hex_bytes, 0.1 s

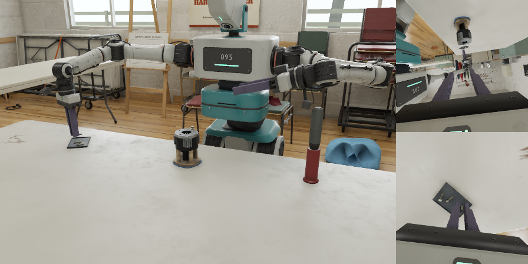R -516 479 1386, 6 100 0, -67 4 74, 13. L 131 242 1108, -87 26 41, -43 0 -90, 50. Base. Camera 515, 0 33 94, 100 1 0

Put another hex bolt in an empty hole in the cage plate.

7C37457A78647896CCFF58008008008008008009BD800800800
